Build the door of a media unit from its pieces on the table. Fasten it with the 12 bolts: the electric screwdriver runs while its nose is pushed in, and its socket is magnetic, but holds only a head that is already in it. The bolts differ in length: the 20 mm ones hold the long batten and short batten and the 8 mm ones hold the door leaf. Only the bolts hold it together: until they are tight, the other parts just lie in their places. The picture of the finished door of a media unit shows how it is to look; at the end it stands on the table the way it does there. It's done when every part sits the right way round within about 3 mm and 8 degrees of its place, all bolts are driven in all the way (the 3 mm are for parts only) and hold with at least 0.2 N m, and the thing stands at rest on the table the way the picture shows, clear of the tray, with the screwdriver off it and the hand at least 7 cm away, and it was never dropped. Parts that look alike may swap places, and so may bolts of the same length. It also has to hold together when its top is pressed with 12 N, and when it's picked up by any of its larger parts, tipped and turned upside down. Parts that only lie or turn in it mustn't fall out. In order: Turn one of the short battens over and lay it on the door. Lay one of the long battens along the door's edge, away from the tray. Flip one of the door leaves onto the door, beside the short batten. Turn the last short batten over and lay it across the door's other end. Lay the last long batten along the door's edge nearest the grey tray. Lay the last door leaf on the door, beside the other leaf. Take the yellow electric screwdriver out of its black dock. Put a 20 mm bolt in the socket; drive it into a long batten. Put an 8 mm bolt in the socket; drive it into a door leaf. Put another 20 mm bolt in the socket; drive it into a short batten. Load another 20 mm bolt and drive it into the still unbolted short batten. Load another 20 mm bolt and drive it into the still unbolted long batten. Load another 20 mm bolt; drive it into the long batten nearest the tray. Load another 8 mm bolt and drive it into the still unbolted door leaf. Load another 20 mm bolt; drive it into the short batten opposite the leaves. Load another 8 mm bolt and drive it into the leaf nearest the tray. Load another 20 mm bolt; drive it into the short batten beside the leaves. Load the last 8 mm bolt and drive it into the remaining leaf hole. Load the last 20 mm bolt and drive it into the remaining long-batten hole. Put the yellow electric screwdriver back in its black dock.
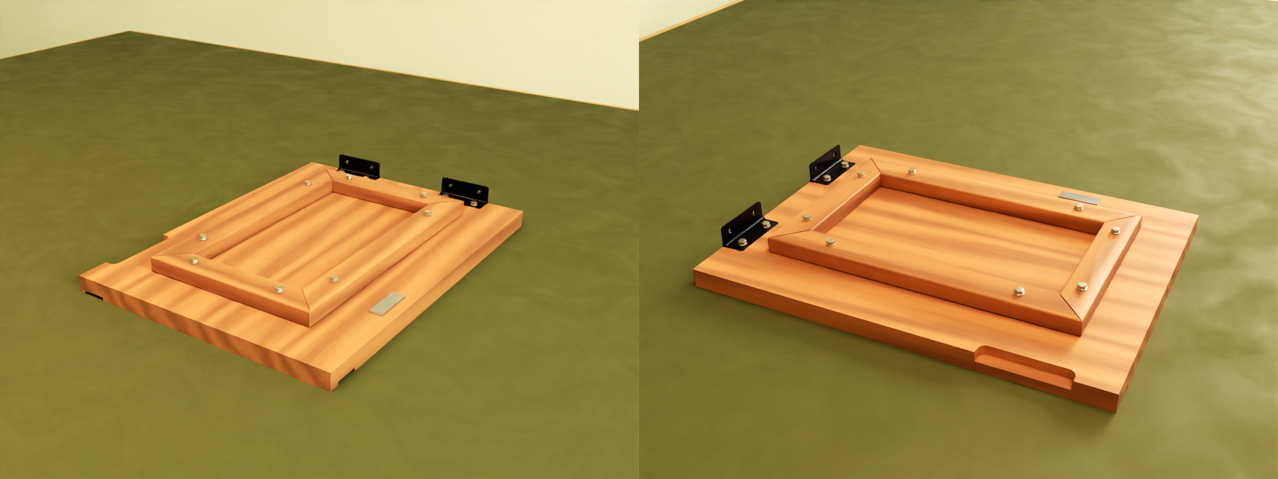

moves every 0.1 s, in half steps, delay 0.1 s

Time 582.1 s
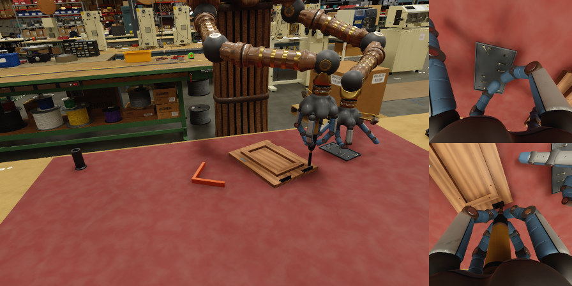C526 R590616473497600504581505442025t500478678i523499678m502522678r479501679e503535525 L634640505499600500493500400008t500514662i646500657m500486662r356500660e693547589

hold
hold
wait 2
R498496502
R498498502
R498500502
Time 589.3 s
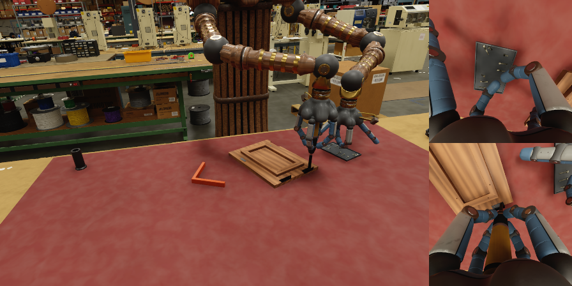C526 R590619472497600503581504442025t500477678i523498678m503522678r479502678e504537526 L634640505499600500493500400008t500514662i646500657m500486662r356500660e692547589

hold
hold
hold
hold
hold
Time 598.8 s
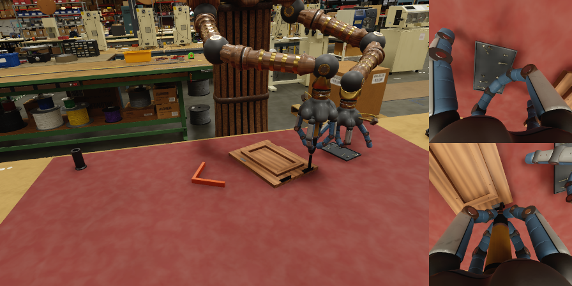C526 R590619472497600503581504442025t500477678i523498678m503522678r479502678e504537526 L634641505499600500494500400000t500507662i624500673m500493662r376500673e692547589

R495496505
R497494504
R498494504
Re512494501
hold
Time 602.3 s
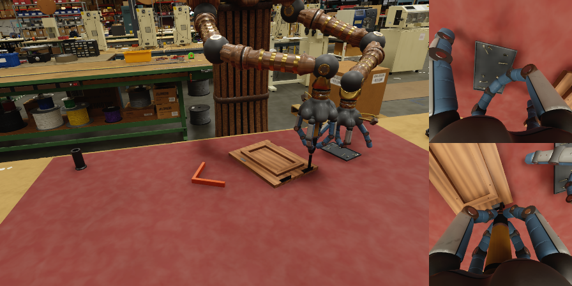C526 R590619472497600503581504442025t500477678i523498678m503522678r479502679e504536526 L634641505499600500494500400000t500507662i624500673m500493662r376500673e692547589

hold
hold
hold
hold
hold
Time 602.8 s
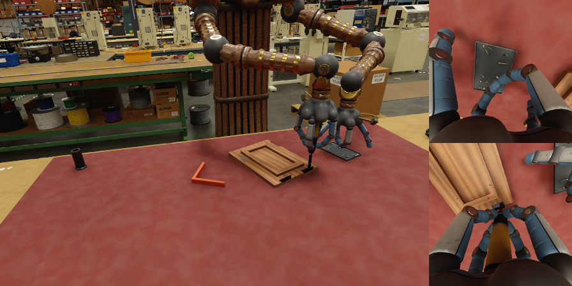C526 R590619472497600503581504442025t500477678i523498678m503522678r479502679e504536526 L634641505499600500494500400000t500507662i624500673m500493662r376500673e692547589

hold
hold
hold
hold
hold
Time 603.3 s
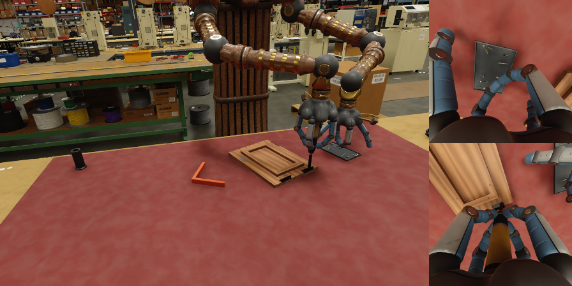C526 R590619472497600503581504442025t500477678i523498678m503522678r479502679e504536526 L634641505499600500494500400000t500507662i624500673m500493662r376500673e692547589

hold
hold
hold
hold
hold
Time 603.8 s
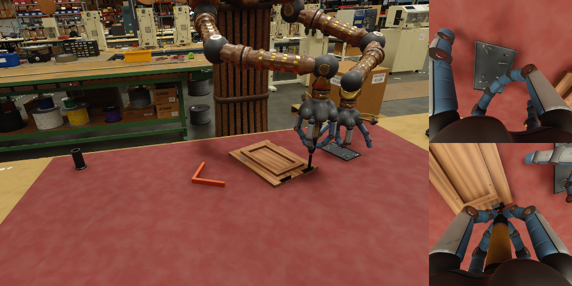C526 R590619472497600503581504442025t500477678i523498678m503522678r479502679e504536526 L634641505499600500494500400000t500507662i624500673m500493662r376500673e692547589

hold
hold
R497516504
R497512504
R494508503
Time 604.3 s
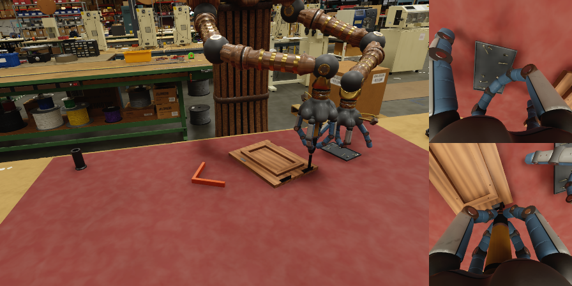C526 R590619472497600503581504442025t500477678i523498678m503522678r479502679e504536526 L634641505499600500494500400000t500507662i624500673m500493662r376500673e692547589

R494502503
R494498503
R497494504
R497494504
hold
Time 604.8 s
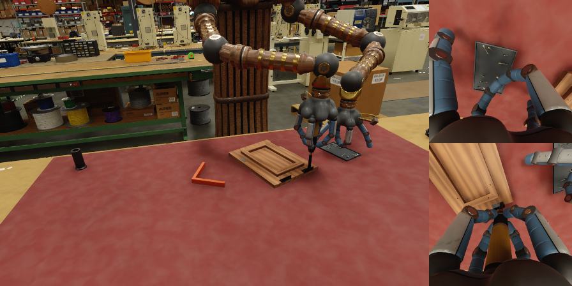C526 R590618472498600503581504442025t500477678i523498678m503522678r479502679e503536525 L634641505499600500494500400000t500507662i624500673m500493662r376500673e692547589

hold
R496500502
R496504502
R496506502 L498498502
R498508502
R498510502
R498510502
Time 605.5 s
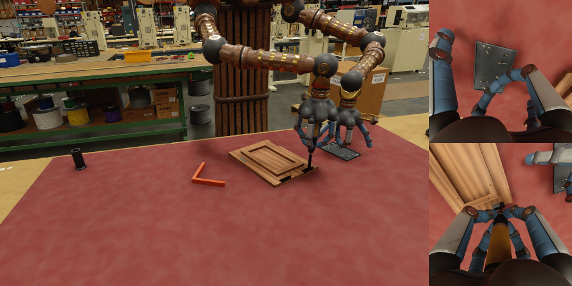C526 R590618472498600503581504442025t500477678i523498678m503522678r479502679e504537526 L634641505499600500494500400000t500507662i624500673m500493662r376500673e692547589

R496510502
R497512504
R497514504
R497516504
hold
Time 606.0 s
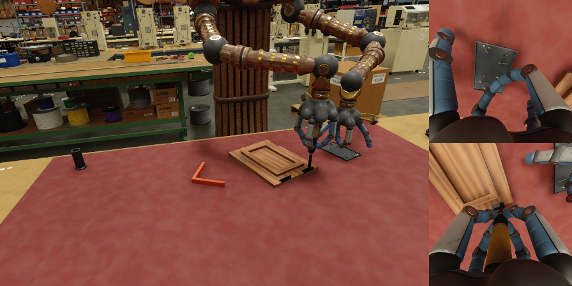C526 R590619472498600503581504442025t500478678i523498678m503522678r479502679e504537526 L634641505499600500494500400000t500507662i624500673m500493662r376500673e692547589

R496518502
hold
hold
R495518505
hold
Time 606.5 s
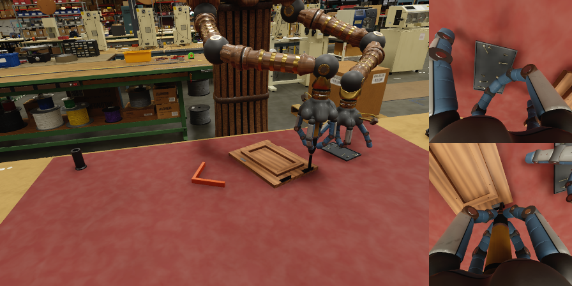C526 R590619472498600503581504442025t500478678i523498678m503522678r479502678e504537526 L634641505499600500494500400000t500507662i624500673m500493662r376500673e692547589

hold
hold
hold
hold
hold
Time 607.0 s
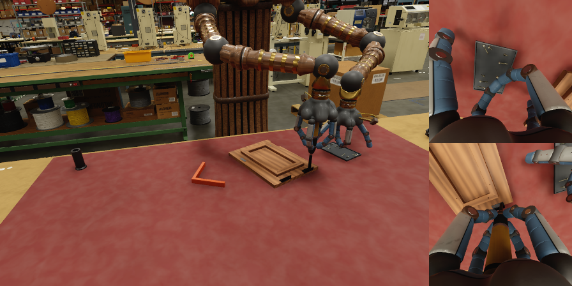C526 R590619472498600503581503442025t500478678i523498678m503522678r479502678e504537526 L634641505499600500494500400000t500507662i624500673m500493662r376500673e692547589

hold
hold
hold
hold
hold
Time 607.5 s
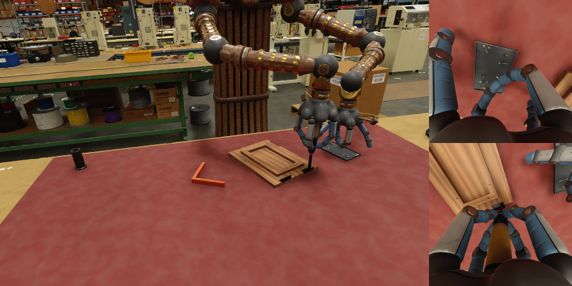C526 R590619472498600503581503442025t500478678i523498678m503522678r479502678e504537526 L634641505499600500494500400000t500507662i624500673m500493662r376500673e692547589

hold
hold
hold
hold
hold
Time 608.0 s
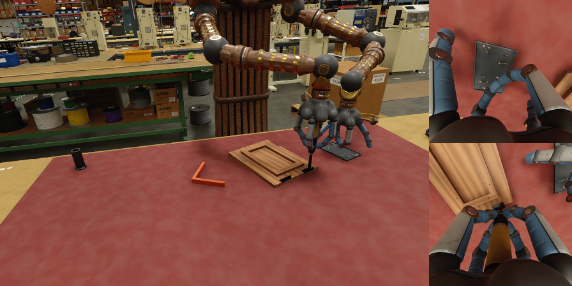C526 R590619472498600503581503442025t500478678i523498678m503522678r479502678e504537526 L634641505499600500494500400000t500507662i624500673m500493662r376500673e692547589

hold
hold
hold
hold
hold
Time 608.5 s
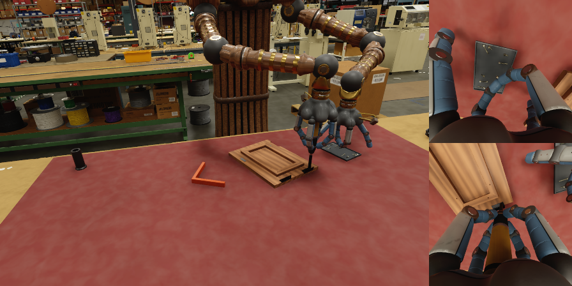C526 R590619472498600503581503442025t500478678i523498678m503522678r479502678e504537526 L634641505499600500494500400000t500507662i624500673m500493662r376500673e692547589

hold
hold
hold
hold
hold
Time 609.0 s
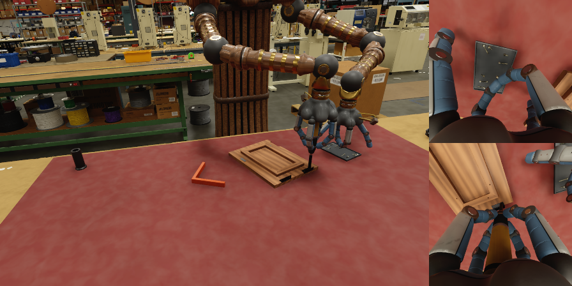C526 R590619472498600503581503442025t500478678i523498678m503522678r479502678e504537526 L634641505499600500494500400000t500507662i624500673m500493662r376500673e692547589

hold
hold
hold
hold
hold
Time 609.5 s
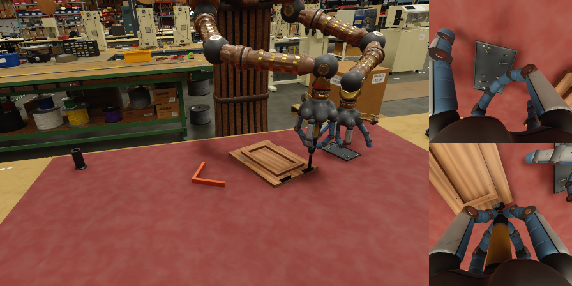C526 R590619472498600503581503442025t500478678i523498678m503522678r479502678e504537526 L634641505499600500494500400000t500507662i624500673m500493662r376500673e692547589

hold
R495516505
R497512504
R497508504
R495502505e510496499
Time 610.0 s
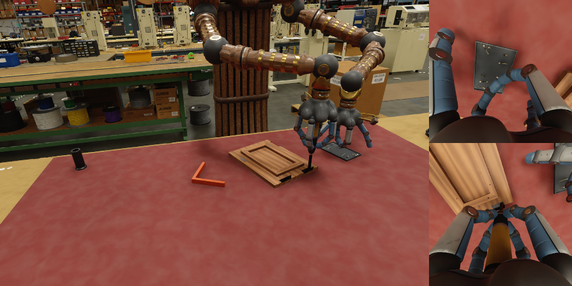C526 R590619472498600503581504442025t500477678i523498678m503522678r479502678e504537526 L634641505499600500494500400000t500507662i624500673m500493662r376500673e692547589

R495498505
R497494504
R497494504
hold
hold
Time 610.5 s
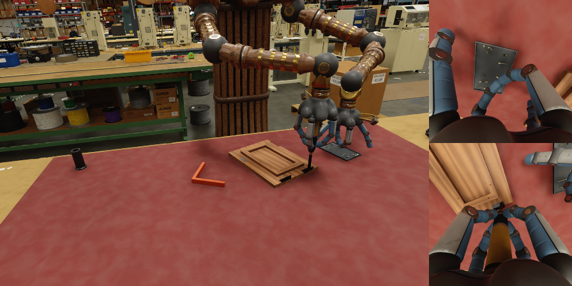C526 R590618472498600503581504442025t500478678i523498678m503522678r479502679e503536525 L634641505499600501494500400000t500507662i624500673m500493662r376500673e692547589

R496500502
R496504502
R498506502
R498508502
R496508502
R496510502
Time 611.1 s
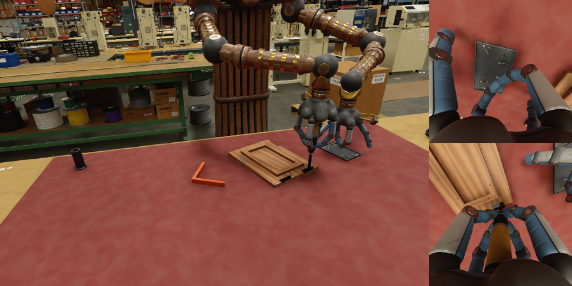C526 R590618472498600503581504442025t500478678i523498678m503522678r479502678e503536526 L634641505499600500494500400000t500507662i624500673m500493662r376500673e692547589

R497512504
R497512504
R497514504
R498516504
R497518504
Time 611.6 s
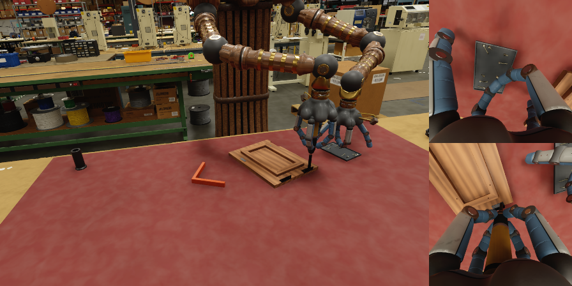C526 R590619472498600503581503442025t500478678i523498678m503522678r479502678e503537526 L634641505499600500494500400000t500507662i624500673m500493662r376500673e692547589

R497518504
hold
hold
hold
hold
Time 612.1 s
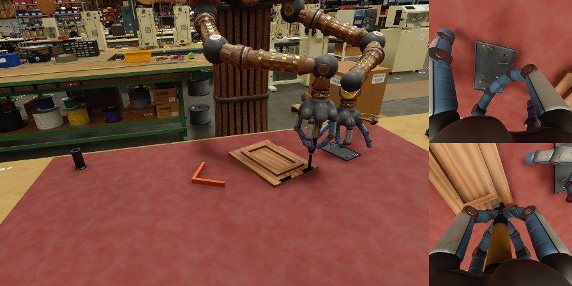C526 R590619472498600503581504442025t500478678i523498678m503522678r479502678e504537526 L634641505499600500494500400000t500507662i624500673m500493662r376500673e692547589

hold
hold
hold
hold
hold
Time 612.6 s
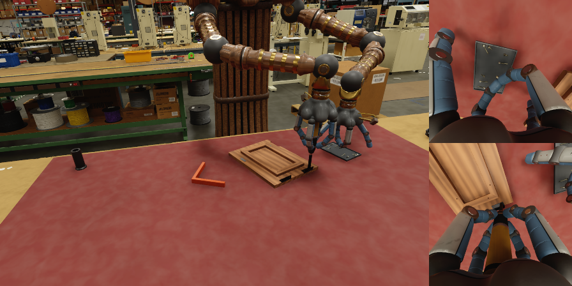C526 R590619472498600503581504442025t500477678i523497678m503522678r479502678e504537526 L634641505499600500494500400000t500507662i624500673m500493662r376500673e692547589

hold
hold
hold
hold
hold
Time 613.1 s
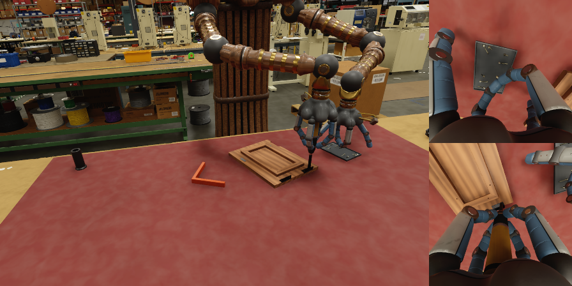C526 R590619472498600503581504442025t500478678i523497678m503522678r479502678e504536526 L634641505499600500494500400000t500507662i624500673m500493662r376500673e692547589

hold
hold
hold
hold
hold
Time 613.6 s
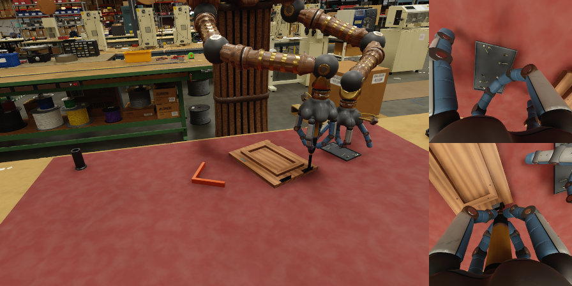C526 R590619472498600503581504442025t500477678i523497678m503522678r479502678e504536526 L634641505499600500494500400000t500507662i624500673m500493662r376500673e692547589

hold
hold
hold
hold
hold
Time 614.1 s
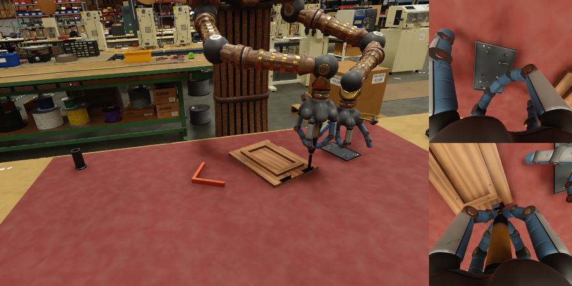C526 R590619472498600503581504442025t500477678i523497678m503522678r479502678e504537526 L634641505499600500494500400000t500507662i624500673m500493662r376500673e692547589

hold
hold
hold
hold
hold
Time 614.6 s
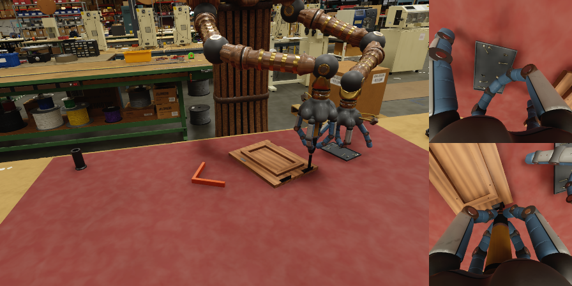C526 R590619472498600503581504442025t500477678i523497678m503522678r479502678e504537526 L634641505499600500494500400000t500507662i624500673m500493662r376500673e692547589

hold
hold
hold
hold
hold
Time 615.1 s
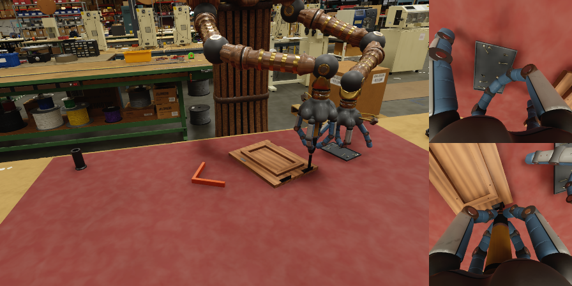C526 R590619472498600503581504442025t500478678i523497678m503522678r479502678e504537526 L634641505499600500494500400000t500507662i624500673m500493662r376500673e692547589

hold
hold
hold
hold
hold
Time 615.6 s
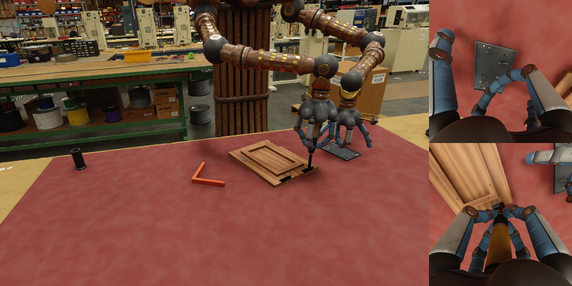C526 R590619472498600503581504442025t500477678i523497678m503522678r479502678e504537526 L634641505499600500494500400000t500507662i624500673m500493662r376500673e692547589

hold
hold
hold
hold
hold
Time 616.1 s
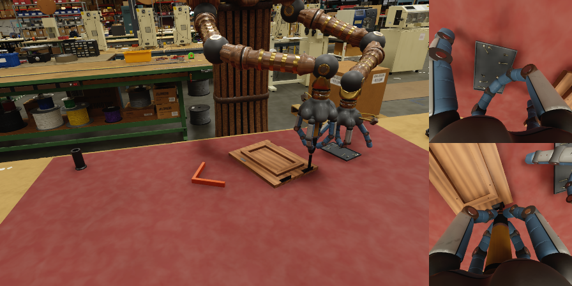C526 R590619472498600503581504442025t500477678i523497678m503522678r479502678e504537526 L634641505499600500494500400000t500507662i624500673m500493662r376500673e692547589

hold
hold
Lt500498498
hold
hold
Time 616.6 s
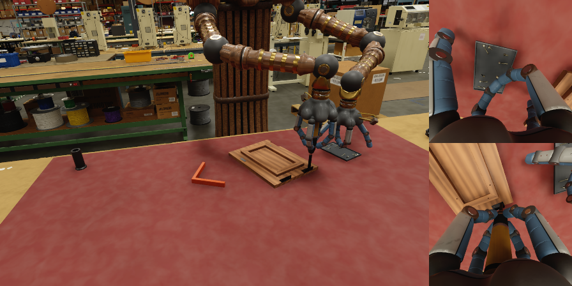C526 R590619472498600503581504442025t500477678i523497678m503522678r479502678e504537526 L634641505499600500494500400000t500507662i624500673m500493662r376500673e692547589

hold
hold
hold
hold
hold
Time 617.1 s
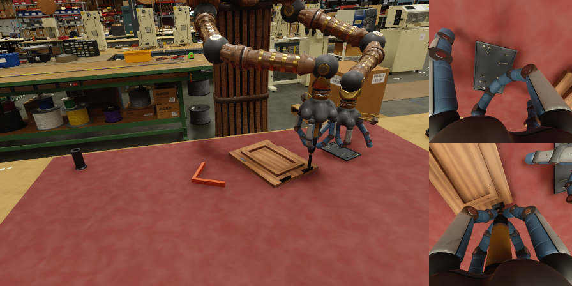C526 R590619472498600503581504442025t500478678i523497678m503522678r479502678e504537526 L634641505499600500494500400000t500507662i624500673m500493662r376500673e692547589

hold
hold
hold
Lm501502498
hold
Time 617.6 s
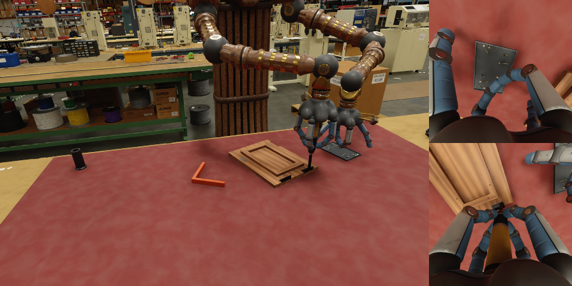C526 R590619472498600503581504442025t500477678i523497678m503522678r479502678e504537526 L634641505499600500494500400000t500507662i624500673m500493662r376500673e692547589

hold
hold
hold
Lm500503499
hold
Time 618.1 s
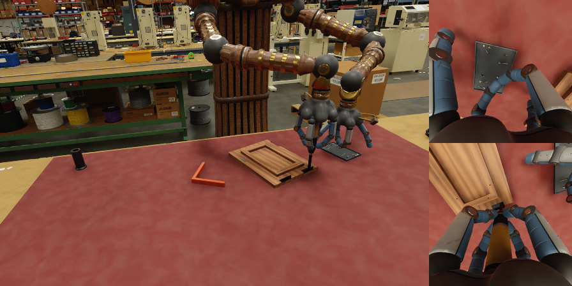C526 R590619472498600503581504442025t500477678i523497678m503522678r479502678e504537526 L634641505499600500494500400000t500507662i624500673m500493662r376500673e692547589

hold
hold
hold
hold
hold
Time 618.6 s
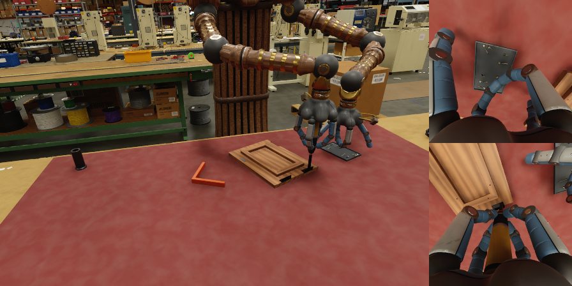C526 R590619472498600503581504442025t500478678i523497678m503522678r479502678e504537526 L634641505499600500494500400000t500507662i624500673m500493662r376500673e692547589

hold
hold
hold
hold
hold
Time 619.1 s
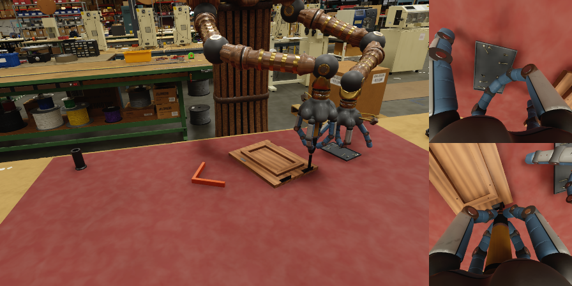C526 R590619472498600503581504442025t500477678i523497678m503522678r479502678e504537526 L634641505499600500494500400000t500507662i624500673m500493662r376500673e692547589

hold
hold
hold
hold
hold
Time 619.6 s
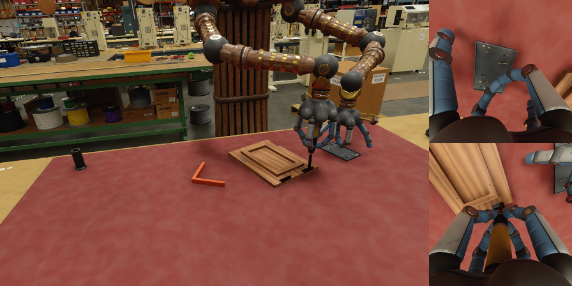C526 R590619472498600503581504442025t500477678i523497678m503522678r479502678e504537526 L634641505499600500494500400000t500507662i624500673m500493662r376500673e692547589

hold
hold
hold
hold
hold
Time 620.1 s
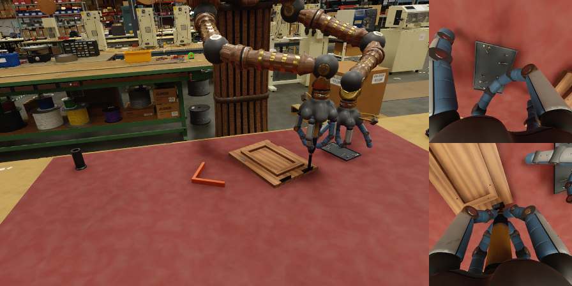C526 R590619472498600503581504442025t500478678i523497678m503522678r479502678e504537526 L634641505499600500494500400000t500507662i624500673m500493662r376500673e692547589

hold
hold
hold
hold
hold
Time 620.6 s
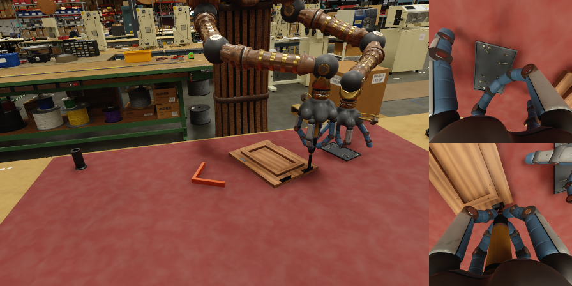C526 R590619472498600503581504442025t500478678i523497678m503522678r479502678e504537526 L634641505499600500494500400000t500507662i624500673m500493662r376500673e692547589

hold
hold
hold
hold
hold
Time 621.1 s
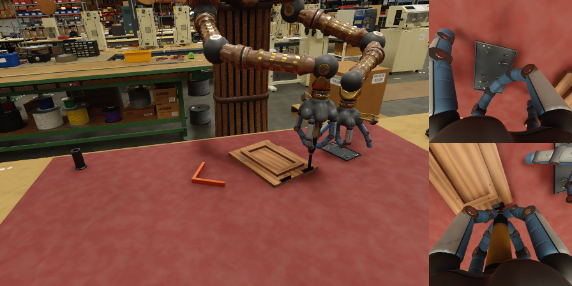C526 R590619472498600503581504442025t500477678i523497678m503522678r479502678e504537526 L634641505499600500494500400000t500507662i624500673m500493662r376500673e692547589

hold
hold
hold
hold
hold
